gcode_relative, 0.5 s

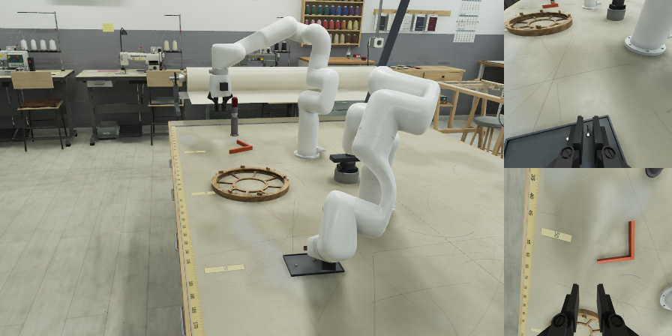R 469 -431 231, 0 0 -100, -97 -25 0, 24. L 317 546 32, -22 -79 -57, -96 27 0, 12. Camera 728 1462 645, -20 -91 -35, -98 21 2

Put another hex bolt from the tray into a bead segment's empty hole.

T2 G91 G1 X-1.2 Y-0.7 Z-2.7 A0.0 B0.0 C0.0 S0.3
